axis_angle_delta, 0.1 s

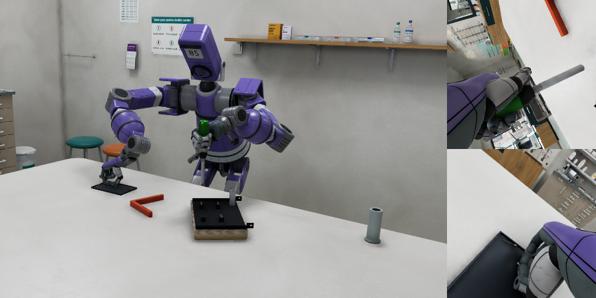R 558 -227 757, -1 -11 -99, -7 -99 11, 0, tips 18 41 104, 19 54 107, 7 45 63, -10 43 56. L 759 242 993, 88 34 -34, -32 94 11, 0, tips 66 -95 79, 21 -31 72, 5 -28 60, -10 -25 54. Base. Camera 2004 725 1324, -92 -31 -23, -33 94 4

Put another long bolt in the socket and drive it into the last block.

right position: 0.0 0.0 0.4; rotation: 0.39 0.92 -0.03 0.1; thumb: 0.0 0.1 0.0; index: 0.0 -0.1 -0.1; middle: 0.0 0.0 0.2; ring: 0.0 0.0 0.1
left position: 0.0 0.0 0.1; rotation: -0.44 0.90 -0.03 0.3; thumb: -0.1 0.0 0.1; index: 0.1 0.0 -0.6; middle: 0.0 -0.4 -0.2; ring: -0.1 -0.4 -0.4
